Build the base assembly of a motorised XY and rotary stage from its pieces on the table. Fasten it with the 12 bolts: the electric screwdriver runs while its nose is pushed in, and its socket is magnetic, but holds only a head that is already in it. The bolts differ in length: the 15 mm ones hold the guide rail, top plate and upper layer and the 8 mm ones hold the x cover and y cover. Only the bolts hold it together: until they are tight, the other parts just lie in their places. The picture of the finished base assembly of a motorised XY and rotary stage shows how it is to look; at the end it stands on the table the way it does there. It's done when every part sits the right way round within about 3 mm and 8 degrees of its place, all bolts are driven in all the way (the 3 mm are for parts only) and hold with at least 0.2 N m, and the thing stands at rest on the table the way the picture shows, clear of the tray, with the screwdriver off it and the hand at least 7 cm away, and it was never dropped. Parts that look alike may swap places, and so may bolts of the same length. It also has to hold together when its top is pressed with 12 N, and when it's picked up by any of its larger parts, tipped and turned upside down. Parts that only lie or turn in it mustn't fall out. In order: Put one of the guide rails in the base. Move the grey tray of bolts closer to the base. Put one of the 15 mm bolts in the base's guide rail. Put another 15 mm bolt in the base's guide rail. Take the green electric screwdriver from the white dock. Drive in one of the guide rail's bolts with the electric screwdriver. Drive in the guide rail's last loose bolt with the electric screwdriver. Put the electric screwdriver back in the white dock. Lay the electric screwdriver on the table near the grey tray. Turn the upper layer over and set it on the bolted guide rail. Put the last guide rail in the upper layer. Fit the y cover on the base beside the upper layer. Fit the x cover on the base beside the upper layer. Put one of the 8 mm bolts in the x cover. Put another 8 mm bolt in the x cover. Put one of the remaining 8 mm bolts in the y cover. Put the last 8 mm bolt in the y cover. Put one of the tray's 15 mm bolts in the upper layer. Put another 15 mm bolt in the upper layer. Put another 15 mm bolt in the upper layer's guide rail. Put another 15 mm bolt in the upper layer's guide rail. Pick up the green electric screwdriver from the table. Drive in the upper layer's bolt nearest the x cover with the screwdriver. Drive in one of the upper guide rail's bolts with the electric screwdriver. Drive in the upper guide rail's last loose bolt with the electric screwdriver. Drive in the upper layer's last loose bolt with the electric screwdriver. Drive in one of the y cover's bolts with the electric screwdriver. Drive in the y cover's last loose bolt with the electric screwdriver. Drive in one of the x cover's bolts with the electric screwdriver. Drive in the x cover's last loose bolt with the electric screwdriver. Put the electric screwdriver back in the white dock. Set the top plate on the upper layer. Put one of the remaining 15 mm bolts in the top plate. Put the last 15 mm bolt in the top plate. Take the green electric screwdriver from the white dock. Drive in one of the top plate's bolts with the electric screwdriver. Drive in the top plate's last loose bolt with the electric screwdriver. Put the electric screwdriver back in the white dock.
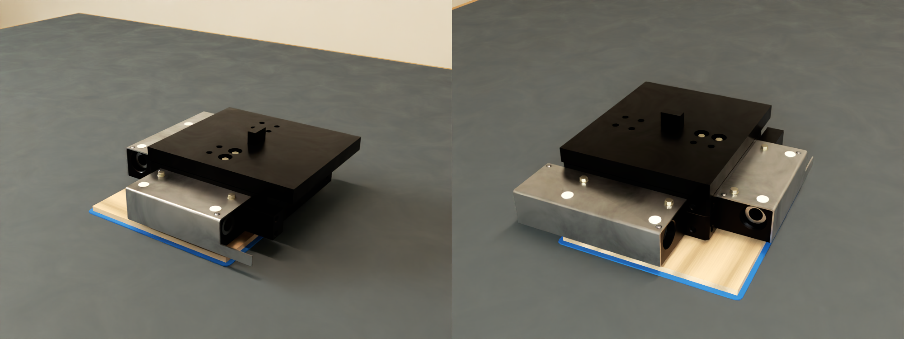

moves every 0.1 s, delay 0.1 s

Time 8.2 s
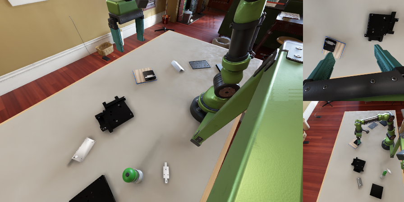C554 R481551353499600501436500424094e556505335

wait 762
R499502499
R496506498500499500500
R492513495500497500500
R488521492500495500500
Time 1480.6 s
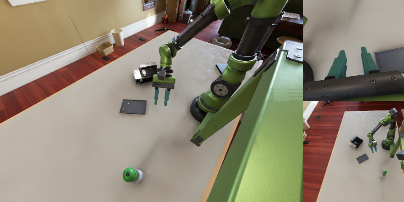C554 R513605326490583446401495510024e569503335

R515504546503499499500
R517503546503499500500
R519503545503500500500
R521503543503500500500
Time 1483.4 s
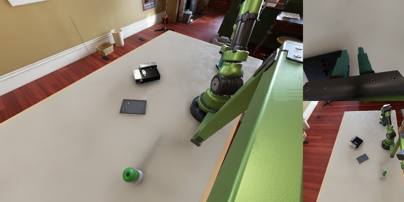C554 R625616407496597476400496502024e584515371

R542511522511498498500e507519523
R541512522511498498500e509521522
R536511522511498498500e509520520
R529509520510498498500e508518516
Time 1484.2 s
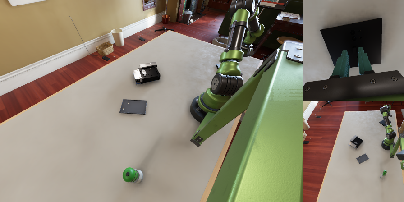C554 R652623421501600499400501496024e591530387

hold
hold
hold
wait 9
R500503500
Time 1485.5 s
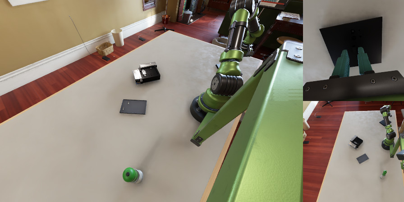C554 R651623422500600500400500496024e591530387

R499506500
R498511500
R498514501500501500500
R500512500
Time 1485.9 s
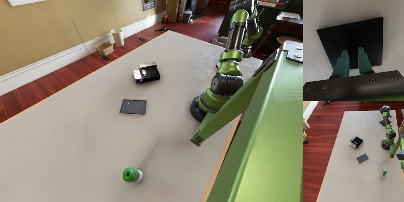C554 R651627422500600500400500497024e591531388

R500509500
R500506500
R500503500500500500476
hold
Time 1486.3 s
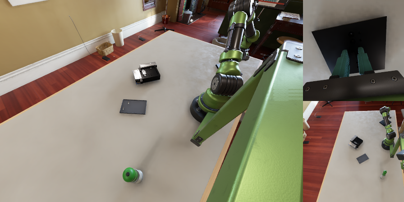C554 R651630422500600500400500497024e592533389

R500500500
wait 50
R500499500
R500498500
R499495500e495500501
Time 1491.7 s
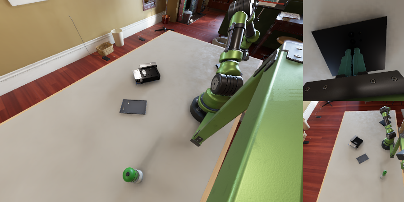C554 R651630422500600500400500497008e592533389

R496492499500501500500
R492490499500502500500
R486487499500504500500
R479487498500505500500
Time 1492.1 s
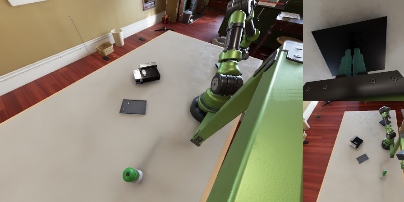C554 R648628421500600500400500500008e590532389

R472489496500506500500
R467490496500508500500
R462491495500510500500
R459493494500510500500
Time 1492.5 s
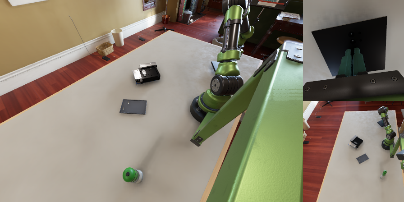C554 R635623420500600500401500511008e580526385

R458495494500510500500
R458495494500510500500e469492486
R458495494499510500500
R457495495499510500500
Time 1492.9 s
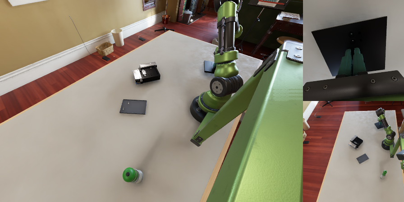C554 R616622417501600500404501526008e567521378

R458495494500510501500
R458494494500510501500
R458494494500511500500
R458494494500511500500
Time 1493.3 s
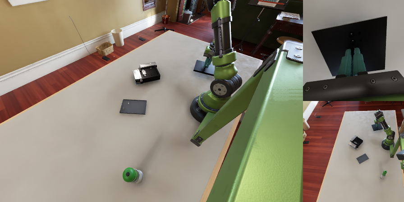C554 R597620414500600500409500542008e555517369

R457494494500510500500
R457494495499510500500
R458495494499510501500
R458495494500510501500e477504478
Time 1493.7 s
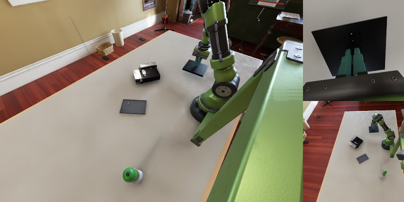C554 R578618412500600500417501556008e545516359

R457494494500510500500
R458494494500510500500
R459494495500510500500
R458494495500510500500
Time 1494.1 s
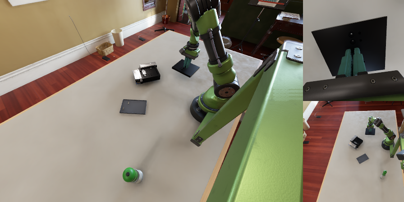C554 R560616409500600500427500568008e535518348

R458494495500510500500
R458495494500511500500
R458494494500511500500
R458494494500510501500
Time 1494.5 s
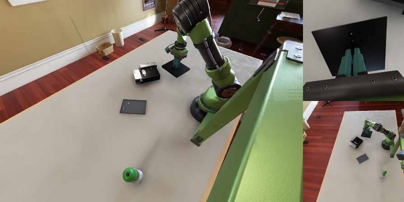C554 R541615406501600500439500580008e527522339

R458494494500510501500
R458494494500510500500
R458494495500510500500
R459495495500510500500
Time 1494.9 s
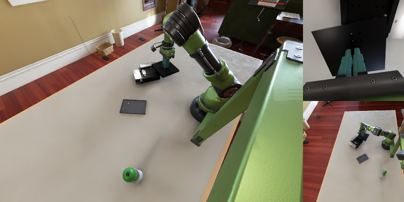C554 R522613404501600500453500588008e520528331

R461496495500509501500
R464498495500508501500e488516493
R469501496500508500500
R475503496500506500500
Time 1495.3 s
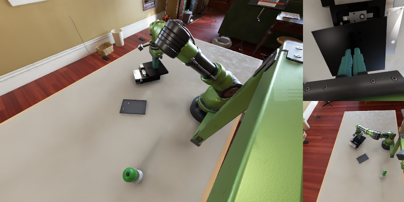C554 R505612401500600500466500594008e515534327

R482505497500504500500
R488507498500503500500
R494507499
R498505500
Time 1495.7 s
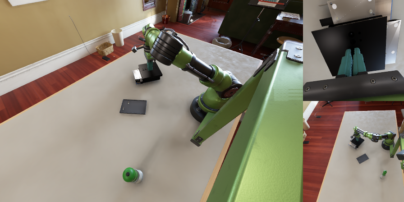C554 R498615400500600500472500596008e511540326

R500503501
R500501500
hold
hold
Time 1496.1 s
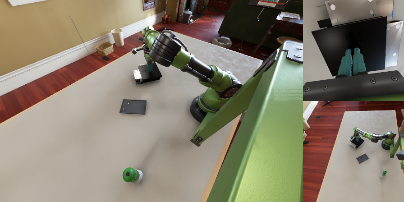C554 R498617400500600500472500596008e511541326

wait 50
R500499500
R500500501
R500501501
hold
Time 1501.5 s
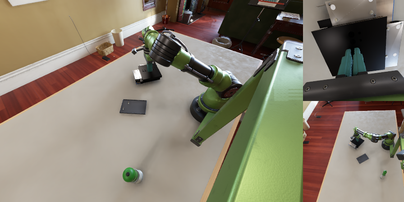C554 R498618400500600500472500596008e510541326

R499500500
hold
hold
hold
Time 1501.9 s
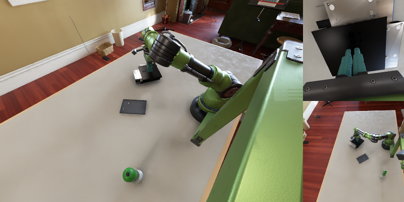C554 R498618401500600500472500596008e510542326

hold
hold
Re507488505
hold
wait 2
